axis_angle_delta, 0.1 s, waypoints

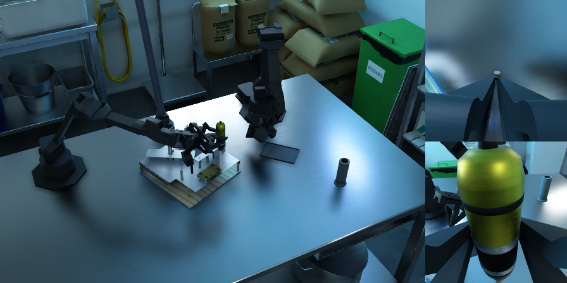R 402 93 231, -5 95 -31, 100 5 0, 34. L 234 294 45, -42 -41 -81, 48 65 -58, 2. Camera 1635 -504 1308, -71 32 -63, 42 91 -1

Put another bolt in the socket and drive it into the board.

right position: 0.0 0.0 0.0; rotation: -0.41 -0.89 0.18 0.8; gripper: 2.9
left position: -0.9 -1.7 0.9; rotation: 0.05 0.65 0.76 14.7; gripper: 0.0
